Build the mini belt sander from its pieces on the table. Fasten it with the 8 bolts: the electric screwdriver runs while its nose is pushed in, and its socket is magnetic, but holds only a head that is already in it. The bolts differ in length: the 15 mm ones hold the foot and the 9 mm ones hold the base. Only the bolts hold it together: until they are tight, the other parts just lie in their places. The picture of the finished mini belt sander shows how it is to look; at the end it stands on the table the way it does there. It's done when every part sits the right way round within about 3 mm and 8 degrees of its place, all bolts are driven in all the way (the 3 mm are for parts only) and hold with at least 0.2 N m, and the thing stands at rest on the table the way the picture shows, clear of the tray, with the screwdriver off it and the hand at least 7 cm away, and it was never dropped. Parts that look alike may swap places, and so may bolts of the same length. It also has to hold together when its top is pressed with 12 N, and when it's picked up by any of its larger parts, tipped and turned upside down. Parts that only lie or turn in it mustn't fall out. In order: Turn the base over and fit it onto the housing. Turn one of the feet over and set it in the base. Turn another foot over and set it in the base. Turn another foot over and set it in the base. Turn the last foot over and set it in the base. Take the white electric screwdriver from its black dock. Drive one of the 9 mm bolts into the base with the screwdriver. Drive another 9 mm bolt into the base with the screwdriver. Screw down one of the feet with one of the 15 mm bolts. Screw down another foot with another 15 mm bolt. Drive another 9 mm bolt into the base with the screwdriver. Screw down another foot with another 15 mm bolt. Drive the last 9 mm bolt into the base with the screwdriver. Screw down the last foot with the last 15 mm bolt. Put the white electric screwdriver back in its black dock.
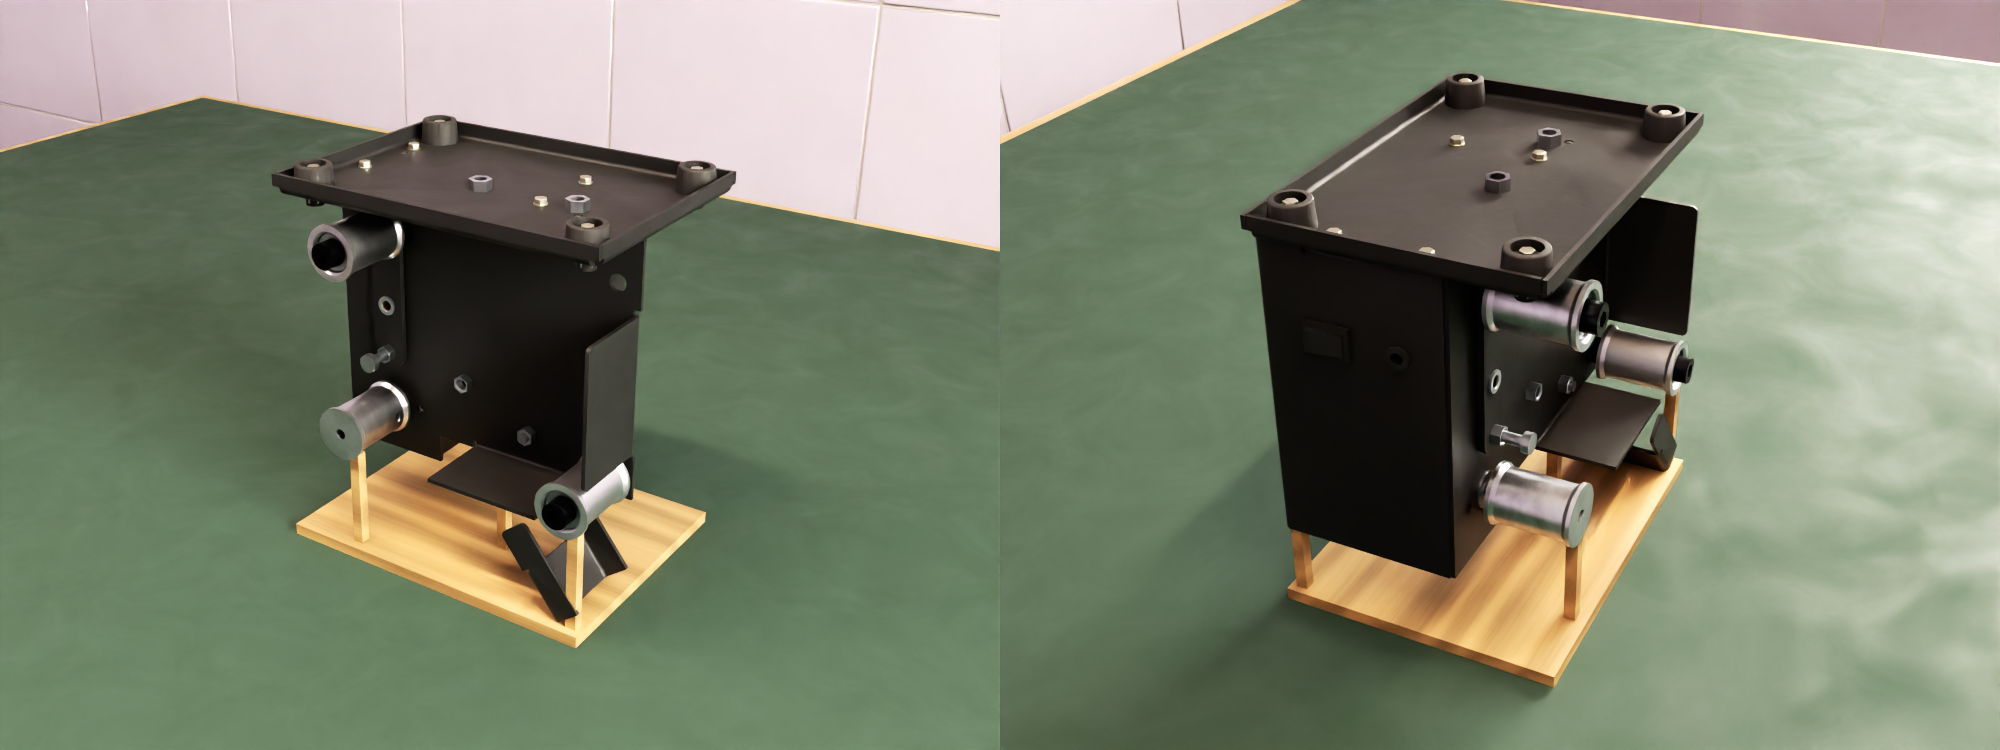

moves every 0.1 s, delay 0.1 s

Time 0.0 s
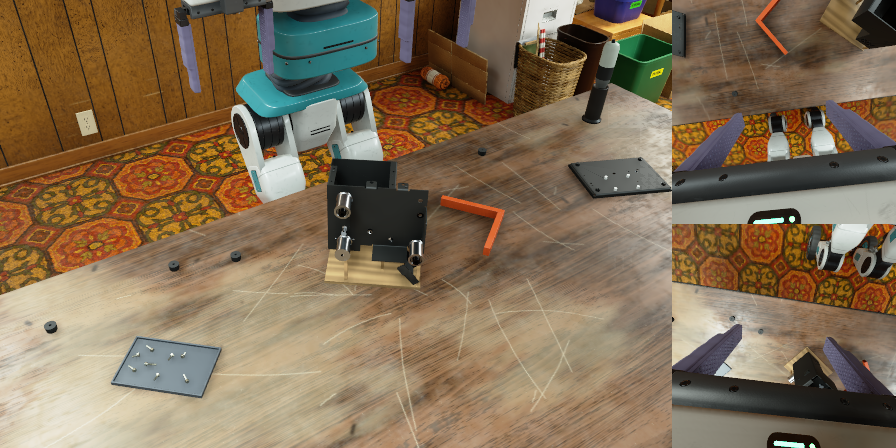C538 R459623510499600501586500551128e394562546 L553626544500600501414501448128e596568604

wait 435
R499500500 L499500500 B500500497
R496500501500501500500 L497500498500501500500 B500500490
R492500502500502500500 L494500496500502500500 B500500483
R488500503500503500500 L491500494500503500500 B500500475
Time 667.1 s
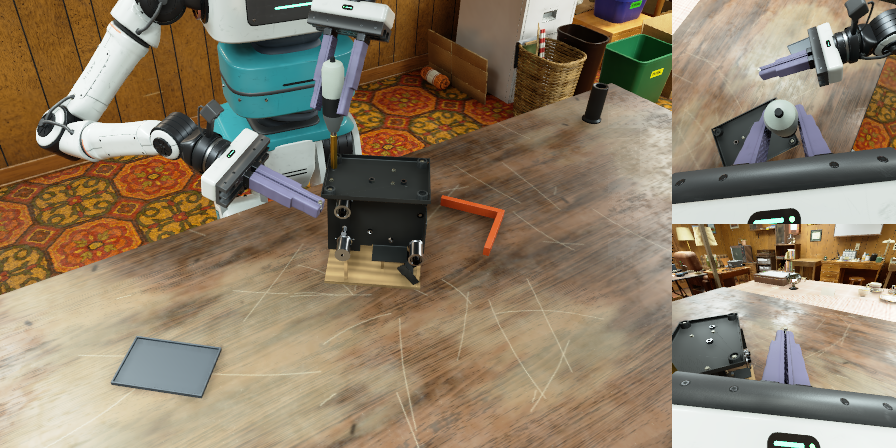C538 R500645446589522459455515412002e377650510 L502623481476581447410501543037e590580536

R507490504490497499500 L500494500
R505492503494498499500 L500490500
R502494502497499500500 L500485500
R501496501 L499488501
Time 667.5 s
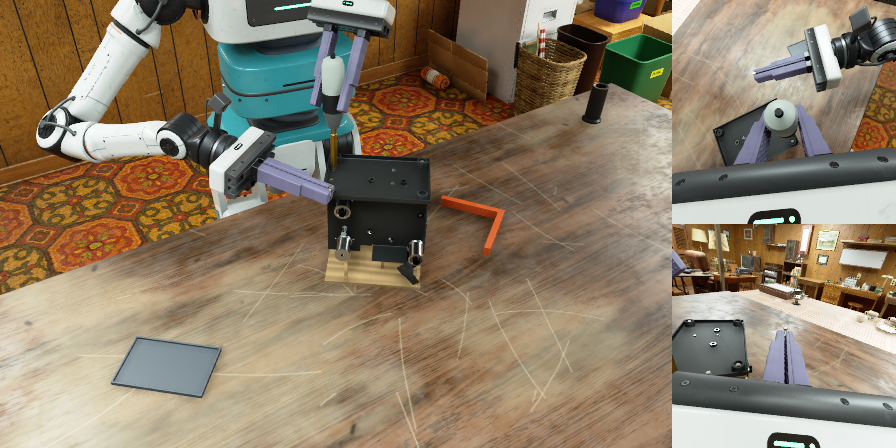C538 R503641448591514461460502408002e378650509 L502621480476582448410501543037e590579536

hold
R500500500
hold
hold
hold
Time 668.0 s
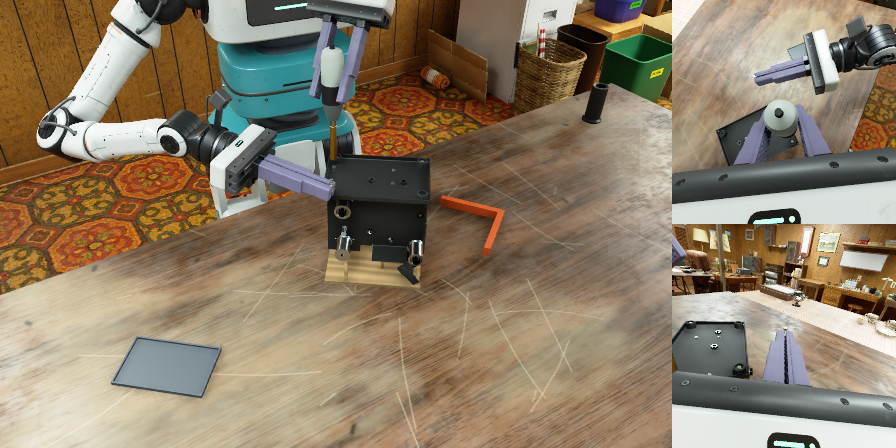C538 R503640448591514461460501408002e378650509 L502618481476582447410501543037e589578536

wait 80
L501498500
L501496500
L504492496
L507490490500501500500
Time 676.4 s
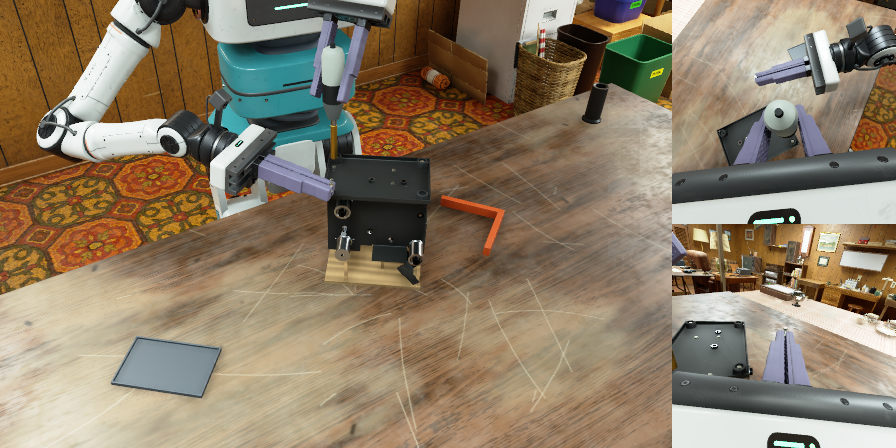C538 R503640448591514461460501408002e378650509 L502617480476582448410501543037e590578536

L511487482
L515485475500502500500
L515483469500502500500
L512483465500502500500
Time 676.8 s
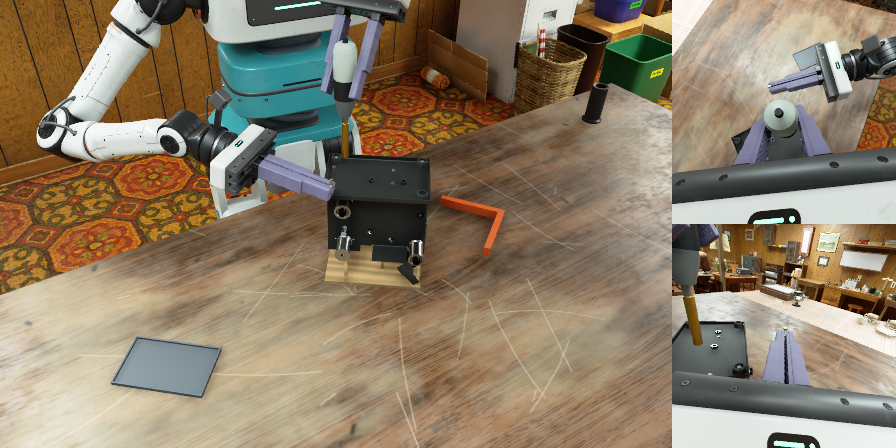C538 R503640448591514461460501408002e378650509 L508611469474582449411500546037e590578536

L504484463499503500500e488495490
L495485463499503500500
L488486465499502500500
L483489468499502500500
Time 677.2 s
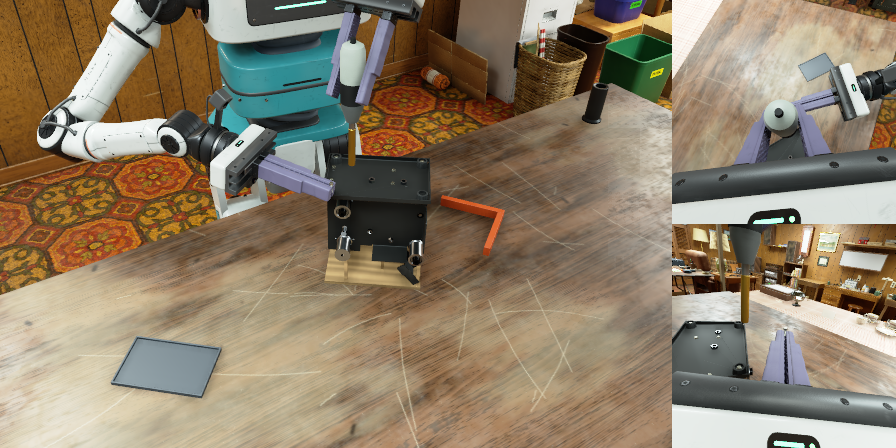C538 R503640448591514461460501408002e378650509 L507604453472582451413500549037e582576530

L483493475
L486496482499501500500
L490498489
L495500495
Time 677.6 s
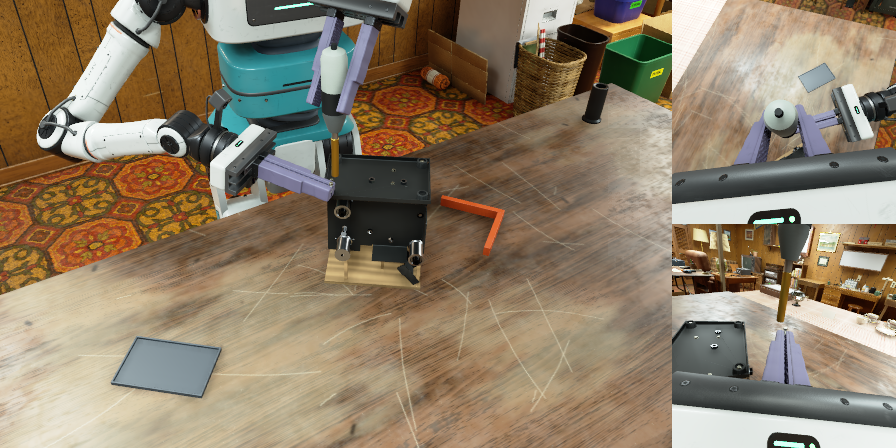C538 R503640448591514461460501408002e378650509 L501603444471582451414500551037e574575524

L498500498
R500499500
L499499501
hold
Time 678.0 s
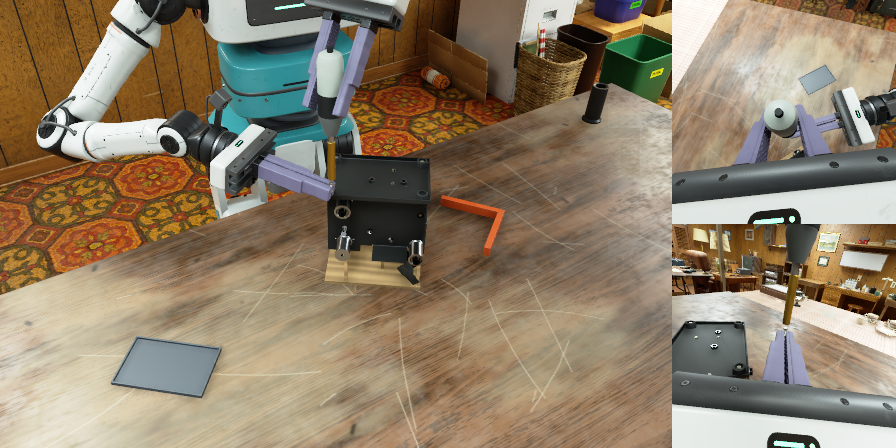C538 R503640448591514461460501408002e378650509 L501603444471582451414500551037e573576524

hold
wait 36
L500501500
L500502500
L500503500
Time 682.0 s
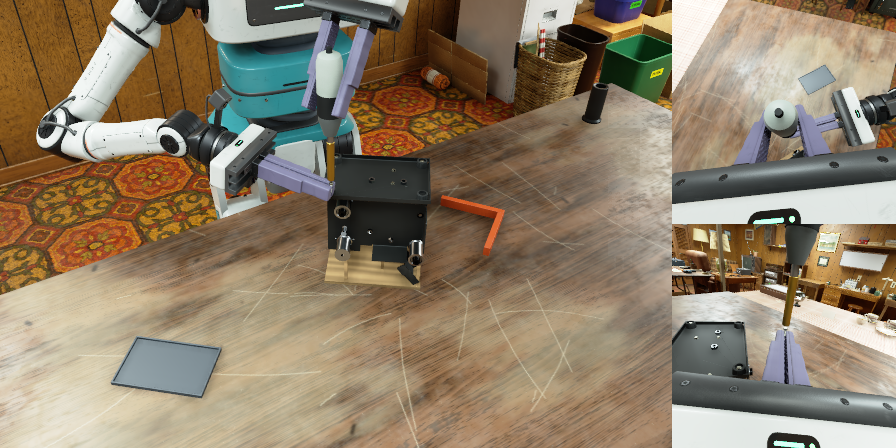C538 R503640448591514461460501408002e378650509 L501604444471582451414500551037e573576524

hold
L500501500
hold
hold
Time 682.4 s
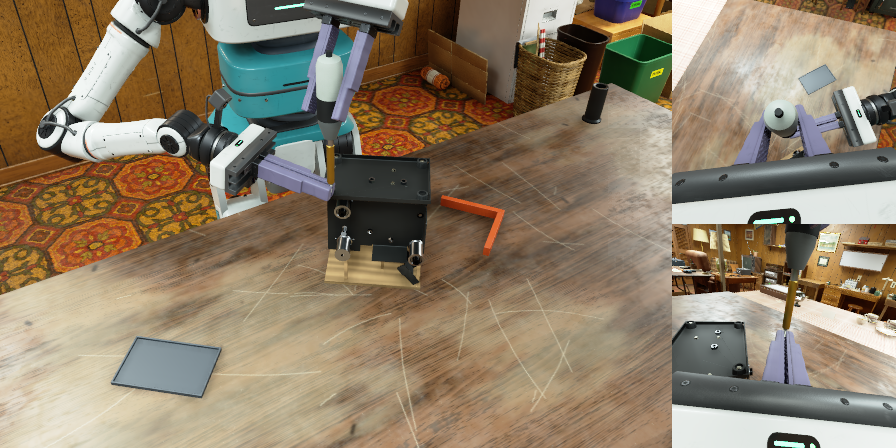C538 R503640448591514461460501408002e378650509 L501605444471582451414500551037e573576524

L500500500
hold
L501500499
L501500500
L501500500
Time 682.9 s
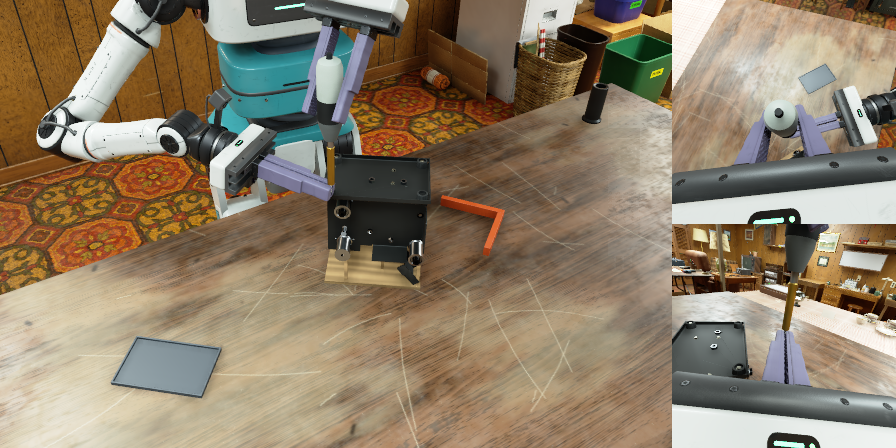C538 R503640448591514461460501408002e378650509 L501605443471582451414500551037e573577524

L500500501
hold
hold
hold
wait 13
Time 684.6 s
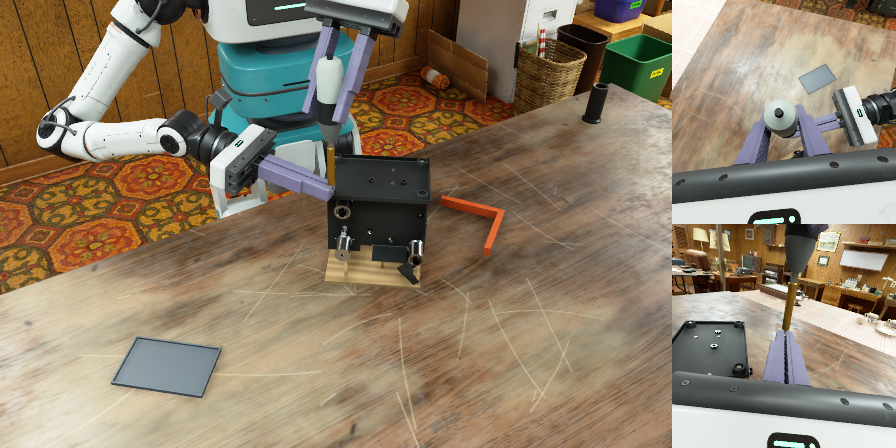C538 R503640448591515461460501408002e378650509 L501606444471582451414500551037e574577524

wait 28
R500500500500500500514
R500500500500500500510
hold
hold
hold
L500498500
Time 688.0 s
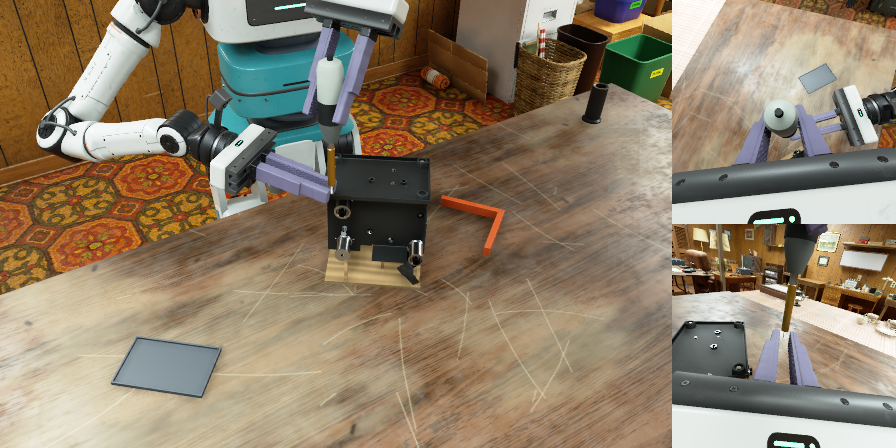C538 R503640448591514461460501408012e378650509 L501606444471582451414500551037e574577524

hold
R498500502
R495499503
R493494503 L501499501
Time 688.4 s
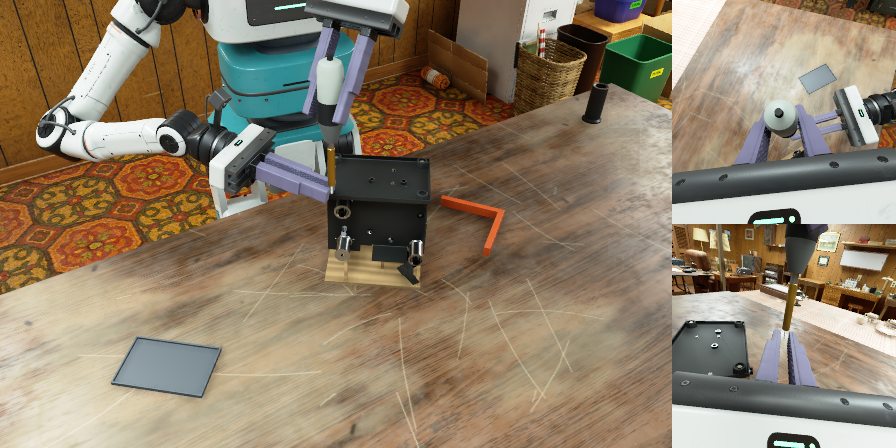C538 R503640448591515461460501408012e378650509 L501606444471582451414500551037e574577524

R492488504 L505499502
R491480504 L512501505
R493473504 L520502508500501500500e518502511
R496470502 L530503512
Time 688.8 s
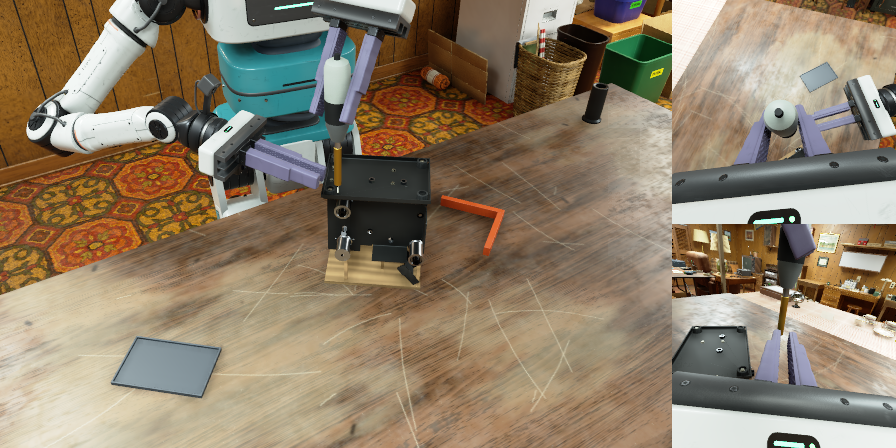C538 R499631450591515461460501408012e374646508 L506607445471582450414500551037e578578526

R499473501 L538504515
R500480501 L544505516
R500487500 L546506515
R500494500 L543508515e528510528
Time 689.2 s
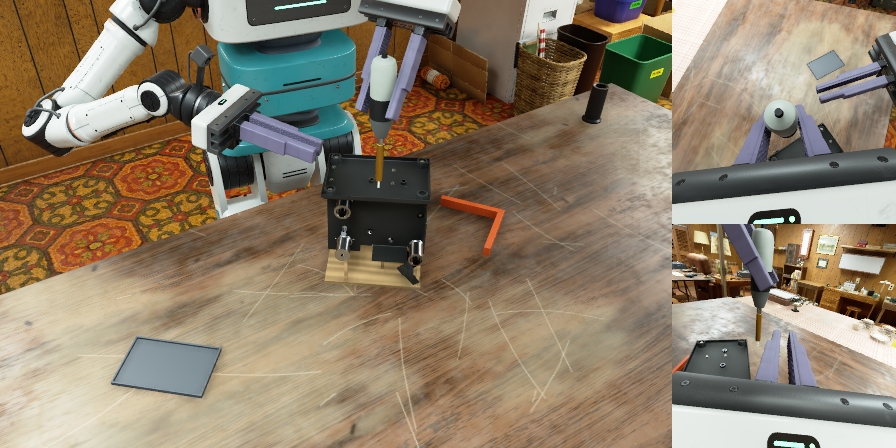C538 R498622450591515461460501408012e375644505 L524609452470582450414500552037e592583537

Re498496499 L537511515
L528511510
L518509505
L509507502
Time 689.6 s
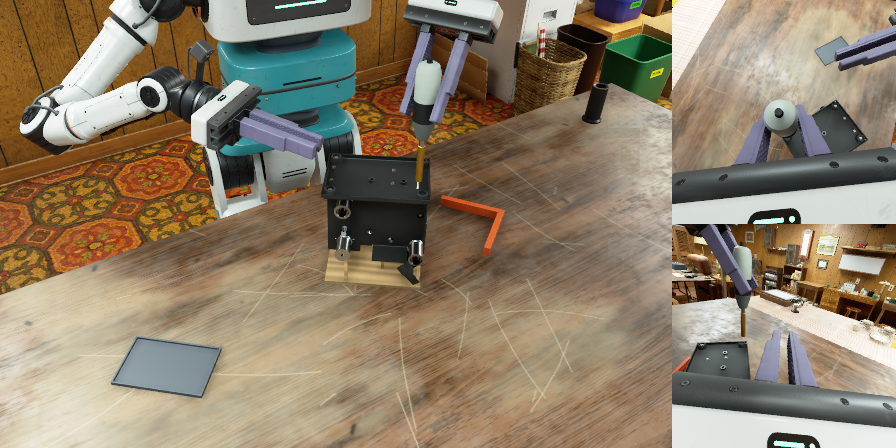C538 R498622450591515461460501408012e375643504 L536613457470582451415500552037e599586545

L502504501
L500502500
hold
hold
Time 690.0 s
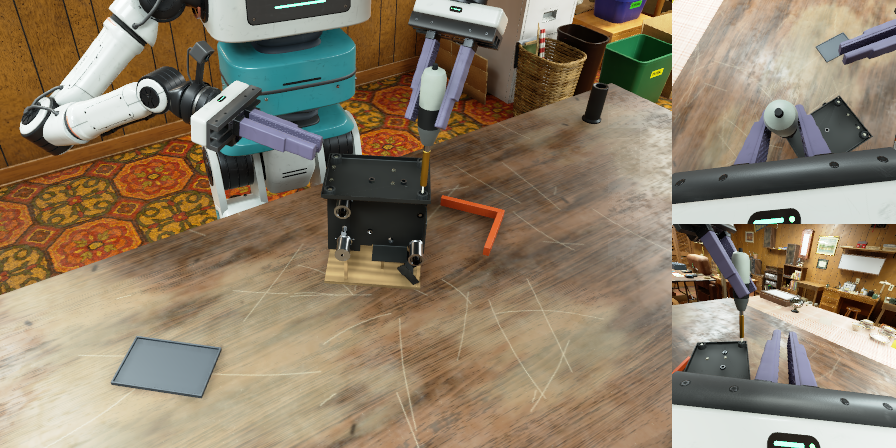C538 R498622450591515461460501408012e375643504 L538616457470582451414500552037e600588546

hold
hold
hold
hold
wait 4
